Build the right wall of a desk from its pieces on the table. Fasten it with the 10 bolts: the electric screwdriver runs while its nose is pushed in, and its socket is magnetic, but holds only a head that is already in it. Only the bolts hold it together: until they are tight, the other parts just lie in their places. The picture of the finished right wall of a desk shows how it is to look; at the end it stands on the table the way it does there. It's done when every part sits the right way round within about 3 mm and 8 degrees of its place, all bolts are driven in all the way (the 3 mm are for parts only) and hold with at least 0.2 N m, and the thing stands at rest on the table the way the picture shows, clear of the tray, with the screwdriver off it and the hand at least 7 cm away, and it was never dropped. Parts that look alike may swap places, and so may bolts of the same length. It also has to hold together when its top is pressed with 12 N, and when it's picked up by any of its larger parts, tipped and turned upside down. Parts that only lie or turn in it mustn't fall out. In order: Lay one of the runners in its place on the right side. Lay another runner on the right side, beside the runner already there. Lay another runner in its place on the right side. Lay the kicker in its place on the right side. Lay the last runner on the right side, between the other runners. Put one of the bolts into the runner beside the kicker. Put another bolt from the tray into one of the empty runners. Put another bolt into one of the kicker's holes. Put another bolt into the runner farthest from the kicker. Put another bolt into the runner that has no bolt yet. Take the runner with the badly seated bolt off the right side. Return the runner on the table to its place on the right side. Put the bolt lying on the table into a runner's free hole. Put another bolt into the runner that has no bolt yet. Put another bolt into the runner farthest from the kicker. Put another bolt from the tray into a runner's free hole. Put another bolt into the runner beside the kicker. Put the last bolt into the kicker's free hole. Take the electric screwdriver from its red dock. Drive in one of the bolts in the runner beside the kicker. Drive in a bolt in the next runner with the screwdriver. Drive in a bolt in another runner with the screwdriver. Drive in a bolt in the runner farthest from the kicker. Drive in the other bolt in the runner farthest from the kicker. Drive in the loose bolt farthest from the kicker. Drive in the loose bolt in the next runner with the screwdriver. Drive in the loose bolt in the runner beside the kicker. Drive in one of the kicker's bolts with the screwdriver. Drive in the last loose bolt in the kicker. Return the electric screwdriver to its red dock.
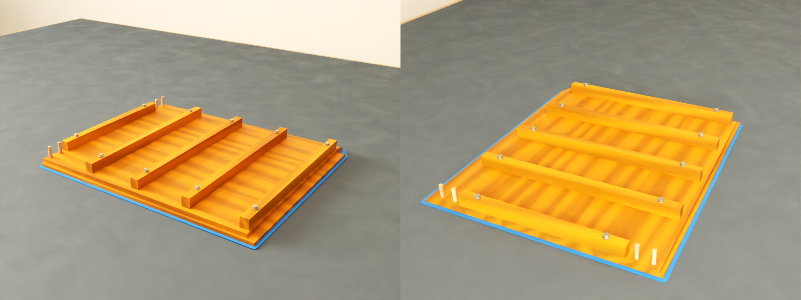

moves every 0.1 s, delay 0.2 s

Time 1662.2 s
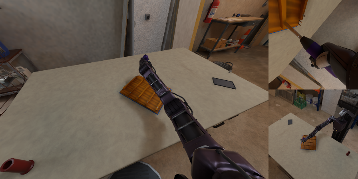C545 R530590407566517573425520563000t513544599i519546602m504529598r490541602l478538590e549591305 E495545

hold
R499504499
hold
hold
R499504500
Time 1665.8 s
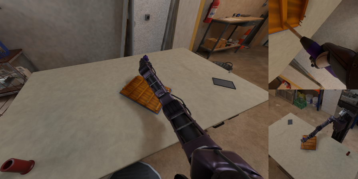C545 R530591407566517573425520563000t513544599i519546602m504529599r490541602l478538589e548593304 E495545

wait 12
Rl501499500
hold
hold
hold
hold
hold
hold
hold
hold
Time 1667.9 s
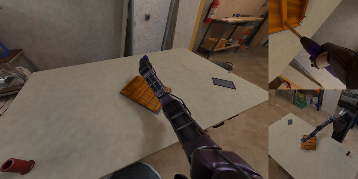C545 R530591407566517573425520563000t513544599i519546602m504529599r490541602l478538590e548593304 E495545

hold
hold
hold
hold
Rl502499499
hold
hold
hold
Rl502498500
hold
hold
Rl502499499
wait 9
Rl501499500
hold
hold
hold
R500502500
R499498500
R496494500
R490489501
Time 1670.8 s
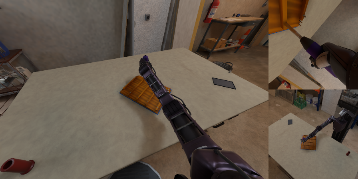C545 R530590407566517573425520563000t513544599i519546602m504529599r490541602l477538590e548592304 E495545

R481486504
R471483507
R468490508
R469495508
R476498506500500501500
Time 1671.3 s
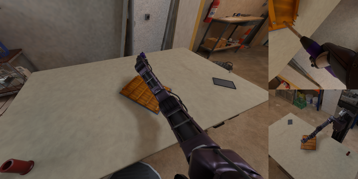C546 R521585410566516573425521563000t513544599i519546602m504529599r490541602l478538590e538586307 E495545

R484498504
R492498502
hold
hold
hold
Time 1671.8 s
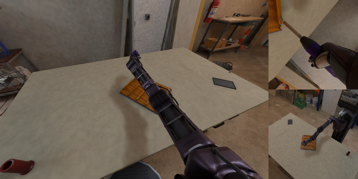C546 R512585413567517573425520564000t513544599i519546602m504529599r490541602l478538590e531581309 E495545

R499499498
hold
hold
hold
hold
hold
hold
Rl502499499
hold
hold
Rl501498499
hold
hold
Rl500499500
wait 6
R499498499
hold
hold
hold
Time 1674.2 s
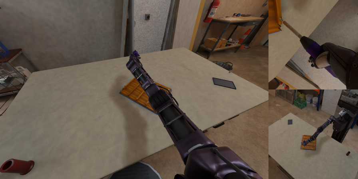C546 R512585413566517573425520563000t513544599i519546602m504529599r490541602l478538589e531581309 E495545

hold
hold
hold
hold
hold
hold
hold
Rl502499499
hold
hold
Rl501498499
hold
hold
Rl500499500
hold
hold
Rl501499500
hold
hold
hold
Rl501499499
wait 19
R499499499
R499500499
R499501498
R499501498
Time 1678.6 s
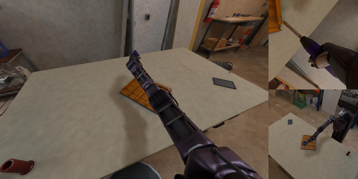C546 R512586413566517573425520563000t513544599i519546602m504529599r490541602l478538589e531581309 E495545

R500501499
R500501499
hold
R499500498l502499500
hold
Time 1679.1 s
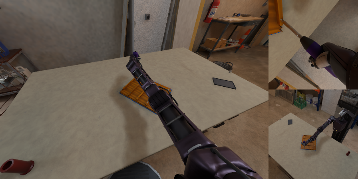C546 R512587413566517573425520563000t513544599i519546602m504529599r490541602l478538589e531582308 E495545

R499500499
Rl501498499
R499500498i498483491
hold
hold
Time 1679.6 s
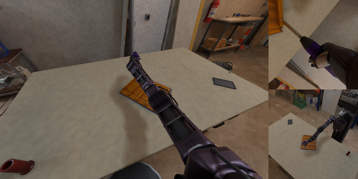C546 R512587413566517573425520563000t513544599i518546602m504529599r490541602l478538589e531582308 E495545

Rl501499500
Ri499482490
hold
hold
R499499499
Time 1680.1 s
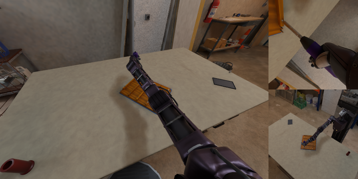C546 R512587413566517573425520563000t513544599i517546602m504529599r490541602l477538590e531582308 E495545

hold
hold
hold
hold
hold
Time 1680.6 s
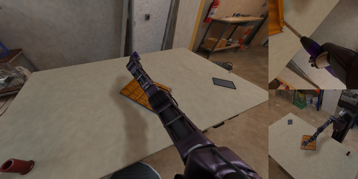C546 R512587413566517573425520563000t513544599i517546602m504529599r490541602l477538590e531582308 E495545

hold
hold
hold
hold
hold
hold
Rt506518490
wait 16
Rm501500500
hold
Rm500501501
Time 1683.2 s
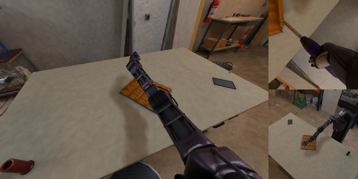C546 R512587413566517573425520563000t512544599i517546602m504529599r490541602l477538590e531582308 E495545

Rm499503502
Rm499504503
Rm500501501
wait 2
Rm499503502
hold
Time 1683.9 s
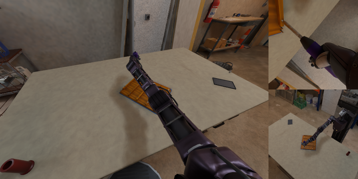C546 R512587413566517573425520563000t512544599i517546602m505530600r490541602l477538590e531582308 E495545

hold
hold
Rm499502501l501499499
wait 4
R500500499
R500502499
R500503499
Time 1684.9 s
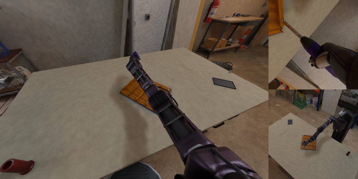C546 R512588413566517573425520563000t512545599i517546602m505530599r490541602l477538589e531582308 E495545

hold
R499503500
R499503500
R499503499
hold
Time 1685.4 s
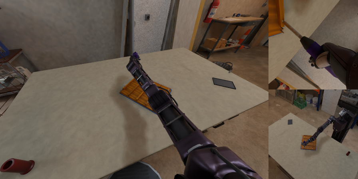C545 R512588414566517573425520563000t512545599i517546602m505530599r490541602l477539589e530582309 E495545

Rl502498499
R499503500
hold
R499502499
R499503499
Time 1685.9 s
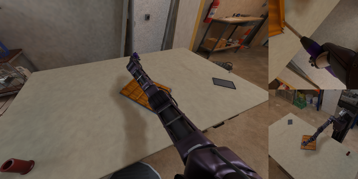C545 R512589414566517573425520563000t512545599i517546602m505530599r490541602l477538589e530582309 E495545

hold
R500503499
R500503499
hold
Rt508518491
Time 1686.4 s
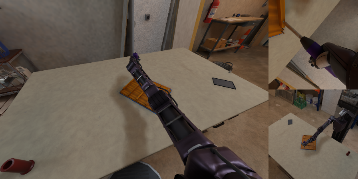C545 R512589414566517573425520563000t512545599i517546602m505530599r490541602l477538589e530582309 E495545

hold
Rm499501501
Rt508518490e495505497
Rm500499500
Rm501493494l501499500
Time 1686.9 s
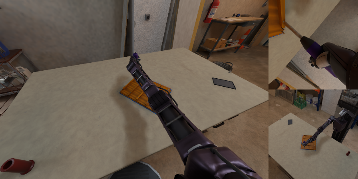C545 R512589414566517573425520563000t513544599i517547602m504531600r490541602l477538589e529583308 E495545

Rt506519489
Rm501497498
Rm500501501
Rt507518490m500501502l502498499
hold
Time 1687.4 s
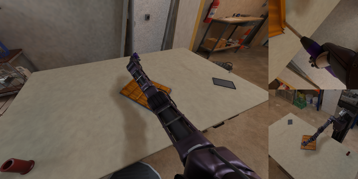C545 R512589413566517573425520563000t512544599i517547602m505530599r490541602l477539590e529583308 E495545

hold
Rm500499499
hold
hold
hold
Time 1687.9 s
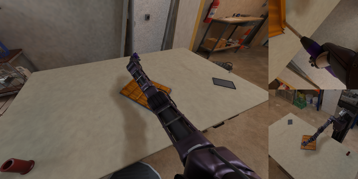C545 R512589413566517573425520563000t512544599i517547602m504530599r490541602l477538589e529583308 E495545

hold
hold
R499502499
R499503499
hold
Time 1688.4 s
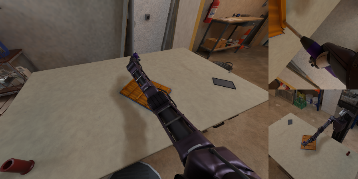C545 R512589413566517573425520563000t512544599i517547602m504530599r490541602l477538589e529583308 E495545

R499503500
hold
hold
R499503499
hold
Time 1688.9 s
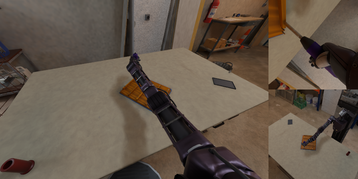C545 R512590414566517573425520563000t512544599i517547602m504530599r490541602l477538589e529583308 E495545

hold
R500503500
R500504500
Rl502498499
hold
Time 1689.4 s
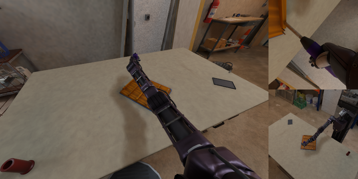C545 R512590414566517573425520563000t512544599i517547602m504530599r490541602l477538589e529583308 E495545

hold
hold
hold
R499504499
hold
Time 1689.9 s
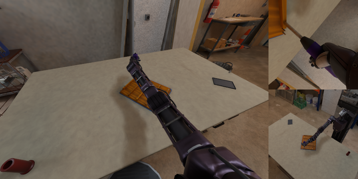C545 R512590414566517573425520563000t512544599i517547602m504530599r490541602l477538589e529583308 E495545

hold
hold
hold
hold
hold
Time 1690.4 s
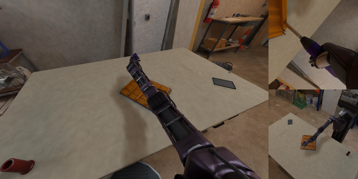C545 R512590414566517573425520563000t512544599i517547602m504530599r490541602l477538589e529583308 E495545

R499504500
hold
hold
hold
hold
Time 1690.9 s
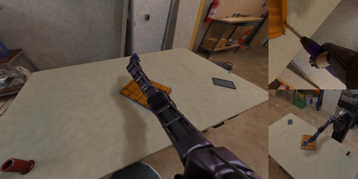C545 R512591414566517573425520563000t512544599i517547602m504530599r490541602l477538589e529583308 E495545

hold
R500504499
hold
hold
hold
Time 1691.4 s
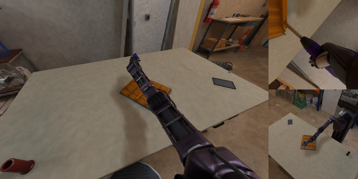C545 R512591414566517573425520563000t512544599i517547602m504530599r490541602l477538589e529584308 E495545

hold
R499504500
hold
hold
hold
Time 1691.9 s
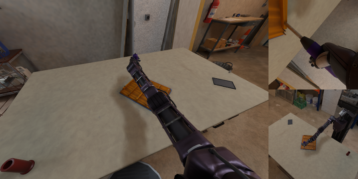C545 R512591414566517573425520563000t512544599i517547602m504530599r490541602l477538589e529583308 E495545

hold
hold
hold
hold
hold
hold
hold
hold
Rl501499500
hold
hold
hold
hold
hold
Rl502498499
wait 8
R499502499
R499498499
R498495498
R496491495501499500500t506518490e506502500
R492487490501497500500
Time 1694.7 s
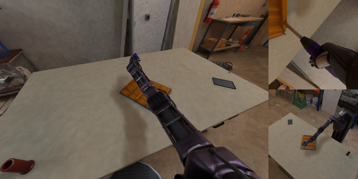C545 R512590413566517573425520563000t512544599i517547602m504530599r490541602l477538589e529583308 E495545

R487483483501496500500
R483487477500495501500
R480492476500494501500
R479495474500494500500
R479497471500493500500
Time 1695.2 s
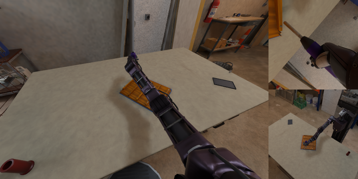C546 R506585406561517578421520558000t512544599i517547602m504530599r490541602l478538589e533590305 E495545

R479499471500493501500
R479501472499493501500
R481501475499494500500
R484500480500495500500
R488500486500496500500
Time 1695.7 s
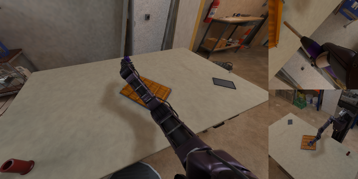C546 R494585392550517585414520547000t512544599i517547602m504530599r490541602l478538589e534598300 E495545

R491499491
R495499494
hold
hold
hold
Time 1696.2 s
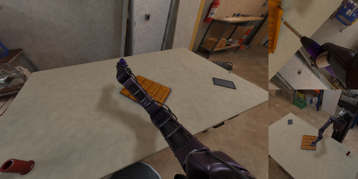C546 R490586386546517587412520543000t512544599i517547602m504530599r490541602l478538589e534600299 E495545

hold
hold
Rl500499500
hold
hold
hold
hold
hold
hold
Rl501498499
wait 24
Rl500499500
hold
hold
hold
hold
hold
Ri499482491
hold
hold
R499499498i498484491l501498499
R499501497i498484492
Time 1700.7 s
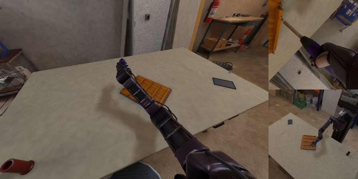C546 R490586386546517587412520543000t513545599i519546602m504530599r490541602l477539590e534600299 E495545

R499503496
R500504497
R500504498i499483491
R499505499i499482491
R499505499499499500500
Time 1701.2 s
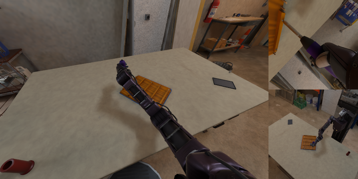C546 R490588386546517587412520543000t513545599i517547603m504530599r490541602l478538590e534601298 E495545

R499506499
hold
hold
R500503499500500500500
R500503499
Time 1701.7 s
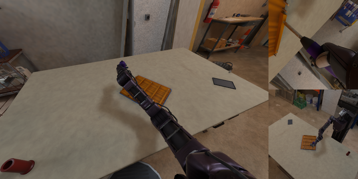C545 R489589386545517587411520542000t512545599i518547602m504530599r490541602l477538590e534602298 E495545

R499504499
hold
hold
hold
R500504500
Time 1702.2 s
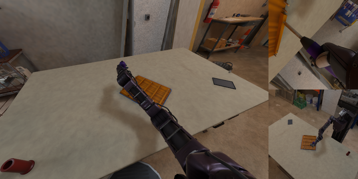C545 R489589386545517587411519542000t512545599i518547602m504530599r490541602l477538590e534602298 E495545

hold
R499504499
R499504499
hold
Rl502499499
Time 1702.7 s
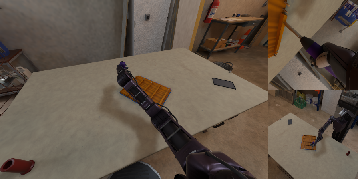C545 R489589386545517588411519542000t512545599i518547602m504530599r490541602l477538590e534602298 E495545

hold
hold
Rl501498500
hold
hold
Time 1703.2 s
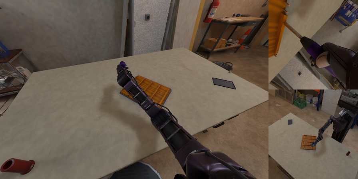C545 R489590386545517588411519542000t512545599i518547602m504530599r490541602l477538589e535602298 E495545

Rl502499499
hold
hold
hold
Rl501498500
